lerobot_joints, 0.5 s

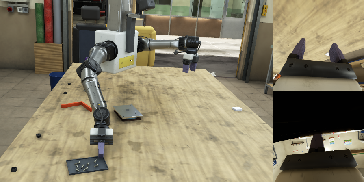R joints 86 67 -132 42 52 -17 -97, 513 -885 25, 49 -69 -53, 81 58 -1, 0. L joints 97 10 -82 79 95 -100 57, 555 -23 223, 0 -1 -100, 21 98 -1, 72. Torso joints 190. Base. Camera 1117 -1734 633, -45 84 -31, 87 49 6
{"right_j1.pos": 86.1, "right_j2.pos": 67.2, "right_j3.pos": -131.6, "right_j4.pos": 41.6, "right_j5.pos": 52.4, "right_j6.pos": -16.8, "right_j7.pos": -96.7, "right_grip.pos": 0, "left_j1.pos": 96.8, "left_j2.pos": 10.4, "left_j3.pos": -82.3, "left_j4.pos": 78.5, "left_j5.pos": 94.9, "left_j6.pos": -100.1, "left_j7.pos": 56.8, "left_grip.pos": 77, "t1.pos": 190.3, "forward.pos": 0.0, "left.pos": 0.0, "turn_left.pos": 0.0}

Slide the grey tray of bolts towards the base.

{"right_j1.pos": 93.1, "right_j2.pos": 70.7, "right_j3.pos": -130.6, "right_j4.pos": 59.6, "right_j5.pos": 49.3, "right_j6.pos": -26.3, "right_j7.pos": -98.7, "right_grip.pos": 0, "left_j1.pos": 96.8, "left_j2.pos": 10.4, "left_j3.pos": -82.3, "left_j4.pos": 78.5, "left_j5.pos": 94.8, "left_j6.pos": -100.1, "left_j7.pos": 56.8, "left_grip.pos": 77, "t1.pos": 189.8, "forward.pos": 0.1, "left.pos": 0.1, "turn_left.pos": 0.0}
